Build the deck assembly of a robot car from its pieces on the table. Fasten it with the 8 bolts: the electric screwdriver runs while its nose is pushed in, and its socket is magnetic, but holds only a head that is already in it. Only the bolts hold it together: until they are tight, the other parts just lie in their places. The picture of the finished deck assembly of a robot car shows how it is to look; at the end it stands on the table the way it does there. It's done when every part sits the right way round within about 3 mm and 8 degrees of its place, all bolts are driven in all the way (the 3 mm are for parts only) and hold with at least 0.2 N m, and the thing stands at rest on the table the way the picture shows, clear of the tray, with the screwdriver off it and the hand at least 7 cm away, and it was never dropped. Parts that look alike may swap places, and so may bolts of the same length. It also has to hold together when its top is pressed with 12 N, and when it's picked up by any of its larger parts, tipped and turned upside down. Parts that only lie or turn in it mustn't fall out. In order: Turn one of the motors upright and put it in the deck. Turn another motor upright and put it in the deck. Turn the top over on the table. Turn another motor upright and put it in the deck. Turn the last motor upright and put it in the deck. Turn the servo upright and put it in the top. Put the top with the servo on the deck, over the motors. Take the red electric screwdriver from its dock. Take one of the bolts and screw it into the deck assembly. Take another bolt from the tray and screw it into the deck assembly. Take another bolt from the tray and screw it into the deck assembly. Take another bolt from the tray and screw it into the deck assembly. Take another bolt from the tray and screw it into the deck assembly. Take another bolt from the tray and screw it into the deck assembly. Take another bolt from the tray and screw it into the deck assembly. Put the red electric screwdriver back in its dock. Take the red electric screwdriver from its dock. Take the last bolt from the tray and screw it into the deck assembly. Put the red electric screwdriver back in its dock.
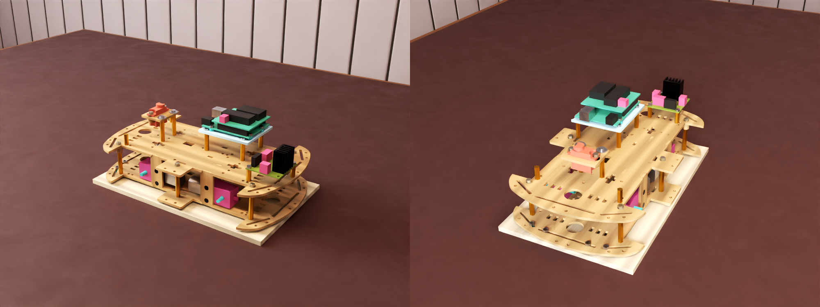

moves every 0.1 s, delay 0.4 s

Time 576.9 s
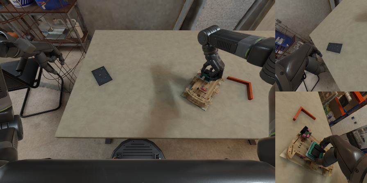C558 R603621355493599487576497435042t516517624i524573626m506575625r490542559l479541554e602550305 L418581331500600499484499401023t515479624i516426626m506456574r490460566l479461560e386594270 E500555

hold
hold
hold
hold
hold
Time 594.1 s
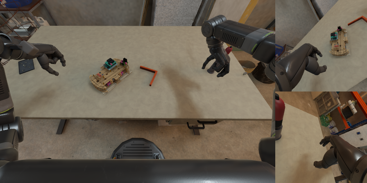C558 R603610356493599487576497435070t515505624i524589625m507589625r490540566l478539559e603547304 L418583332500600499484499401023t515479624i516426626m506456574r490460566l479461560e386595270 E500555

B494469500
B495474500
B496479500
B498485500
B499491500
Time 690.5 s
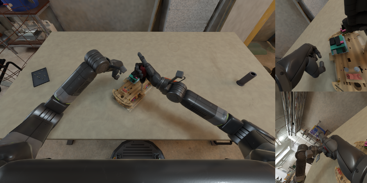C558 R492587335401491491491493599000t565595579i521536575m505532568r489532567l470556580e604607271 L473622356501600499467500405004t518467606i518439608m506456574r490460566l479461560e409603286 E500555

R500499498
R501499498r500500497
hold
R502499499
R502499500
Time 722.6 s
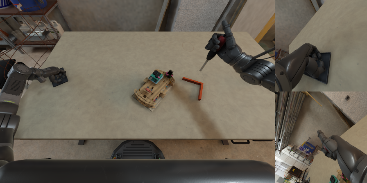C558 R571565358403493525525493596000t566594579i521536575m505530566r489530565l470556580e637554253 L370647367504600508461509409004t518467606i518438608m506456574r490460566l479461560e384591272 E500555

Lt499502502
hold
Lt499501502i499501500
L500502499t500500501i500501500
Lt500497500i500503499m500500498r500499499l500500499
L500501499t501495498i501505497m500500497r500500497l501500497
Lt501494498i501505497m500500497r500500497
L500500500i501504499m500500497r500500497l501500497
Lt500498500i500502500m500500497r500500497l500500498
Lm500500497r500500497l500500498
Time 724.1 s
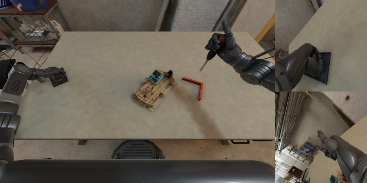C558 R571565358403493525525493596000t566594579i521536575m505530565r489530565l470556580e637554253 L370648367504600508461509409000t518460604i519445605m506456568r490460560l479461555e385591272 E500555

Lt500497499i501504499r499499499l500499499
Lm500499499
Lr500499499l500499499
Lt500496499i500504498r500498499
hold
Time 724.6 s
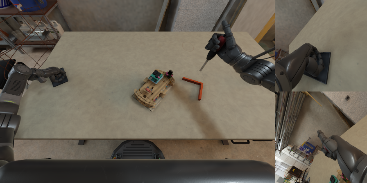C558 R571565358403493525525493596000t566594579i521536575m505530565r489530565l470556580e637554253 L370648367504600508461509409000t518459604i519446606m506456564r490459557l479459552e385591273 E500555

hold
hold
Le511511504
hold
Lt501498499i501503498
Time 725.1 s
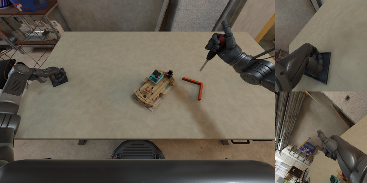C558 R571565358403493525525493596000t566594579i521536575m505530566r489530565l470556580e637554253 L370648367504600508461509409000t518459605i519446607m506455563r490457556l478458551e385591273 E500555

L500501499t500499500i500502499r500500501l500500501
Lm500501501r500501501
L499500499m500501502r500501502l501501502
Lt501500500i500501499m500501503r500501502
L500499499m500500503r500501502l501501502
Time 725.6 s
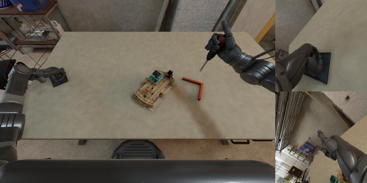C558 R571565358403493525525493596000t566594579i521536575m505530565r489530565l470556580e637554253 L370648367504600508461509409000t518459605i519446607m506455563r490457556l478458551e387594273 E500555

L500498499i500501500m500500503r500501502
L500496499t500500501l500500502
L500493500m500500502r500500501
L500491500r500500501l500500501
L500493500
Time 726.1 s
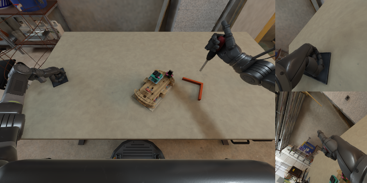C558 R571565358403493525525493596000t566594579i521536575m505530565r489530565l470556580e637554253 L370648367504600508461509409000t518459605i519446607m506456566r490458559l479459553e387594273 E500555

Lm500500501r500500501
hold
hold
Ll500501501
hold
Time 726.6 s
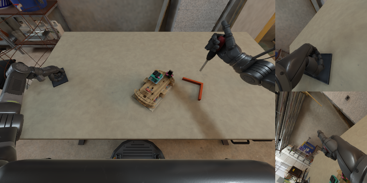C558 R571565358403493525525493596000t566594579i521536575m505530565r489530565l470556580e637554253 L370645367504600508461509409000t518460606i519446607m506456568r490459561l479460555e387593273 E500555

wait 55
L500498499
L500492499
L500485499
L500481499
L500483498
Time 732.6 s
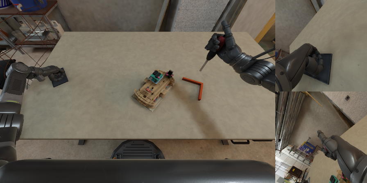C558 R571565358403493525525493596000t566594579i521536575m505530565r489530565l470556580e637554253 L370645367504600508461509409000t518460606i519446607m506456569r490459561l478461556e387593273 E500555

L500489498
L500494499
hold
hold
hold
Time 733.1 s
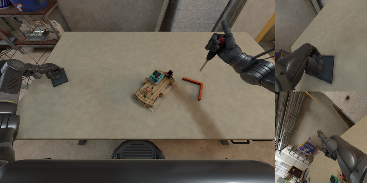C558 R571565358403493525525493596000t566594579i521536575m505530565r489530565l470556580e637554253 L370639367504600508461509409000t518460606i519446607m506456569r490459561l478461556e385592272 E500555

hold
B500498500
B500491500
B500479500
B500466500
B500456500
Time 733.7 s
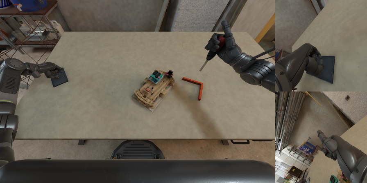C558 R571565358403493525525493596000t566594579i521536575m505530565r489530565l470556580e637554253 L370638367504600508461509409000t518460606i519446607m506456569r490459561l478461556e384591271 E500555

B500447500
B500442499
B500440499
B500440500
B500442500
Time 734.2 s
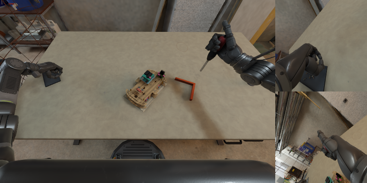C558 R572565358403493525526493596000t566594579i521536575m505530565r489530565l470556580e635554253 L371638367504600508460509409000t518460606i519446607m506456569r490459561l478461556e382591271 E500555

B500449500
B500458500
B500468500
B500479500
hold
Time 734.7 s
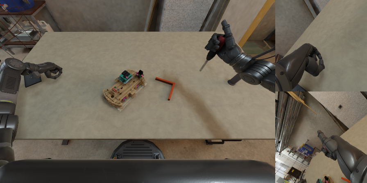C558 R571565358403492525525493596000t566594579i521536575m505530565r489530565l470556580e633554253 L370638367504600508460509409000t518460606i519446607m506456569r490459561l478461556e381591271 E500555

hold
hold
hold
hold
hold
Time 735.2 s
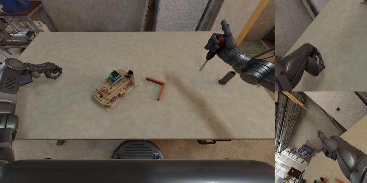C558 R570565359403492525525493596000t566594579i521536575m505530565r489530565l470556580e636554253 L369638367504600508461508409000t518460606i519446607m506456569r490459561l478461556e383591271 E500555

hold
hold
hold
hold
hold
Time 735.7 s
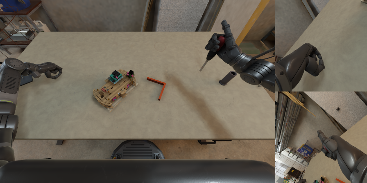C558 R571565358403493525525493596000t566594579i521536575m505530565r489530565l470556580e637554253 L370638367504600508460509409000t518460606i519446607m506456569r490459561l478461556e384591271 E500555

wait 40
L500497499
L502487499
L504476499
L509464500
L514459500
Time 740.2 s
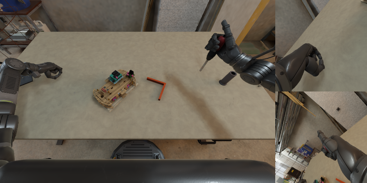C558 R571565358403493525525493596000t566594579i521536575m505530565r489530565l470556580e637554253 L370638367504600508461509409000t518460606i519446607m506456569r490459561l478461556e384591271 E500555

L525457500500499501500
L535463501499498501500
L546474502498498502500
L553485503498497503500
L557493504499497503500
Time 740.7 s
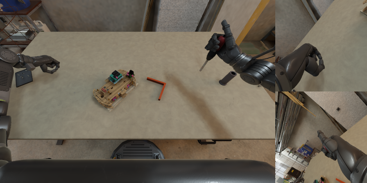C558 R571565358403493525525493596000t566594579i521536575m505530565r489530565l470556580e637554253 L374623367503600508461509408000t518460606i519446607m506456569r490459561l478461556e382588270 E500555

L557496505499497502500
L557498505499497502500
L555499504499496502500
L556499503499496503500
L556499503498497503500
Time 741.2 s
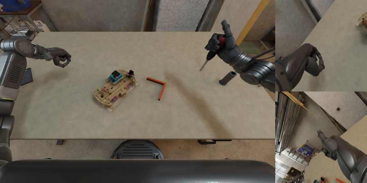C558 R571565358403493525525493596000t566594579i521536575m505530565r489530565l470556580e637554253 L399614369498600506465505406000t518460606i519446607m506456569r490459561l478461556e383589271 E500555

L556500504498497503500
L555500504499497503500
L555499503499497503500
L555499502499497503500
L555498503499497503500
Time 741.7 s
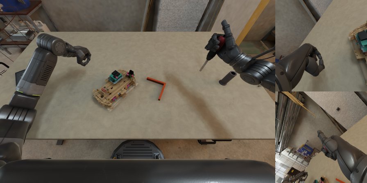C558 R571565358403493525525493596000t566594579i521536575m505530565r489530565l470556580e637554253 L428613372493600502471500404000t518460606i519446607m506456569r490459561l478461556e392594280 E500555

L554500504499496503500
L552506504498496503500
L548514502498496503500
L533524500499497503500
L517531498499497503500
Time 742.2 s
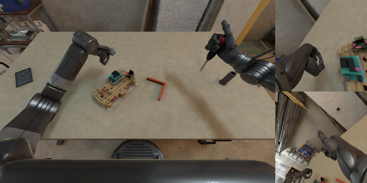C558 R571565358403493525525493596000t566594579i521536575m505530565r489530565l470556580e637554253 L456613374488599500476497403000t518460606i519446607m506456569r490459561l478461556e409596293 E500555

L505529498
L501521499500499501500
L499510500
hold
hold
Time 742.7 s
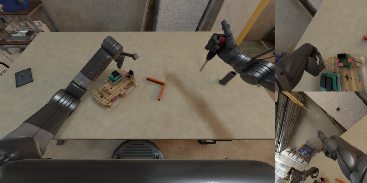C558 R570565358403493525525493596000t566594579i521536575m505530565r489530565l470556580e636554253 L473624375482598495483492402000t518460606i519446607m506456569r490459561l478461556e425598299 E500555

hold
L499499499
hold
Lt500498499i501502499
Lm500500499r500500499l500499499
Lm500500498r500500498l501499498
hold
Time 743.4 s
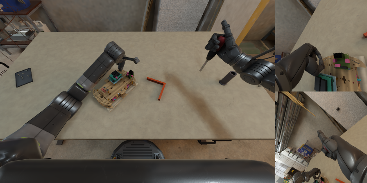C558 R571565358403493525525493596000t566594579i521536575m505530565r489530565l470556580e636554253 L473629375482598496483493402000t518460606i519446607m506456569r490459561l478461556e427600297 E500555

Lt500497498i500502499m500499498r500499498l500499498
hold
hold
Lt500498499
hold
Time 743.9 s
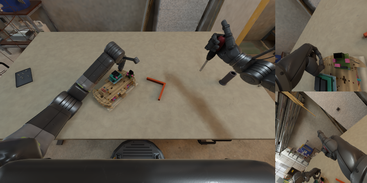C558 R571565358403493525525493596000t566594579i521536575m505530565r489530565l470556580e636554253 L473629375482598496483492402000t518459606i520446607m506456567r490459560l479460554e427600297 E500555

hold
hold
Lm500500499
hold
hold
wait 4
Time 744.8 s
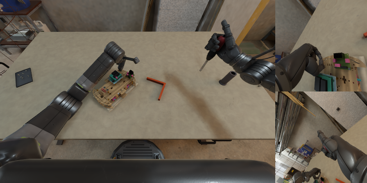C558 R571565358403493525525493596000t566594579i521536575m505530565r489530565l470556580e636554253 L473629375482598496483493402000t518459606i519446607m506455565r490458558l478459553e427600297 E500555

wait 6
Li500503499
hold
hold
Lt500497499
hold
hold
hold
Lt501497498
hold
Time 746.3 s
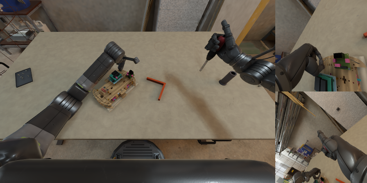C558 R571565358403493525525493596000t566594579i521536575m505530565r489530565l470556580e636554253 L473629375482598496483493402000t518459606i519447608m506455565r490458558l478459553e427600297 E500555

hold
hold
hold
hold
hold
hold
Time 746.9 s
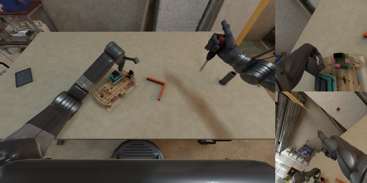C558 R571565358403493525525493596000t566594579i521536575m505530565r489530565l470556580e636554253 L473629375482598496483493402000t518459606i519447608m506455565r490458558l478459553e427600297 E500555

hold
Li501503498
Lt500497499
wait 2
L499501499
L499506499500499500500
L499511499
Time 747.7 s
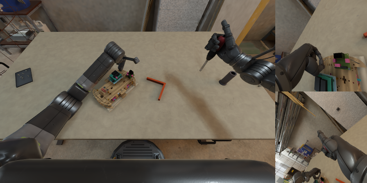C558 R571565358403493525525493596000t566594579i521536575m505530565r489530565l470556580e636554253 L473629375482598496483493402000t518459606i519447608m506455565r490458558l478459553e427600297 E500555

L500511500
L500508500
L500504499
hold
L499499499500500499500
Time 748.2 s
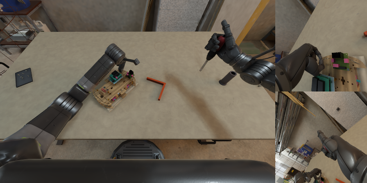C558 R571565358403493525525493596000t566594579i521536575m505530565r489530565l470556580e636554253 L473632375482598495484492402000t518459606i519447608m506455565r490458558l478459553e427601297 E500555

hold
hold
hold
hold
L499500499
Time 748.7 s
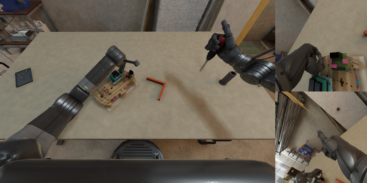C558 R571565358403493525525493596000t566594579i521536575m505530565r489530565l470556580e636554253 L474634375482598495484492402000t518459606i519447608m506455565r490458558l478459553e427602296 E500555

L499501499
L499501499
hold
L499500499
hold
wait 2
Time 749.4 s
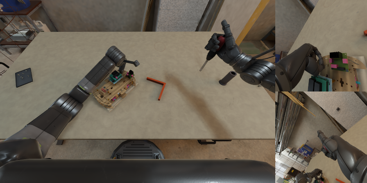C558 R571565358403493525525493596000t566594579i521536575m505530565r489530565l470556580e636554253 L473634375482598495484492402000t518459606i519447607m506455565r490458558l478459553e427602296 E500555

hold
hold
Lt500499499i500501499
Lt500501500i500499500
hold
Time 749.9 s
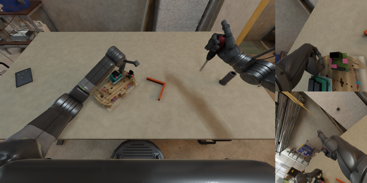C558 R571565358403493525525493596000t566594579i521536575m505530565r489530565l470556580e636554253 L473634375482598495484492402000t518459607i520447607m506455565r490458558l478459553e427602296 E500555

Lt500502500i500498500
Lt500503500i500497501
hold
Li499497501
hold
hold
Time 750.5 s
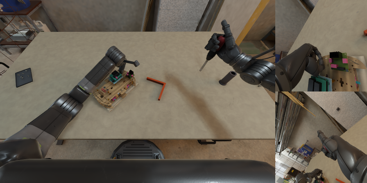C558 R570565358403493525525493596000t566594579i521536575m505530565r489530565l470556580e637554253 L473634375482598495484492402000t518461607i520446606m506455565r490458558l478459553e427602296 E500555

Li500498501
hold
hold
L500499500i500499501
L502499501
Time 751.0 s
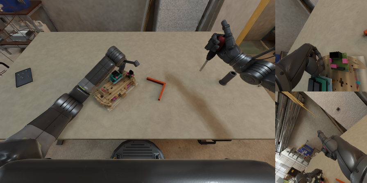C558 R571565358403493525525493596000t566594579i521536575m505530565r489530565l470556580e636554253 L473634375482598495484492402000t518463606i519444607m506455565r490458558l478459553e427602296 E500555

L502499502
L501499502i500500501
hold
hold
hold
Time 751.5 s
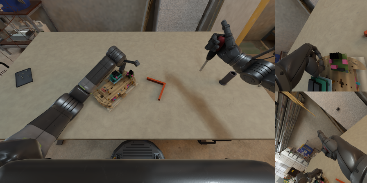C558 R571565358403493525525493596000t566594579i521536575m505530565r489530565l470556580e637554253 L474634376482598495484492402000t518463607i519443607m506455565r490458558l478459553e428602296 E500555

L499499497
L499499495i500500499
L498499494
L498499494
L498499495m500501504r500500502l500501502
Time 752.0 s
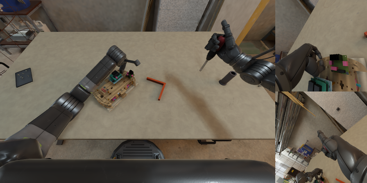C558 R570565358403493525525493596000t566594579i521536575m505530565r489530565l470556580e636554253 L474634376482598495484492402000t518463607i519443608m506455565r490458558l478459553e428602297 E500555

L499499496i500500501m500501505r500500503l500501504
Lt500501500i500499501r500500502l501501503
L499498499t500502500i499498501r500500502l500500501
L499495500t500501500r500501501
L499490501t500503500i499496500m500500502r500502502l500500501
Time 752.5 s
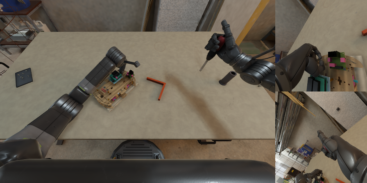C558 R571565358403493525525493596000t566594579i521536575m505530565r489530565l470556580e637554253 L474634374482598495484492402000t518463607i519443607m506456567r490458560l478459554e427603295 E500555

L500484502r500501503l501501502
L500485501i500499500m500500502r500501503l501501503
L499491500m500500502
Lm500500502
Lm500500502r500500501
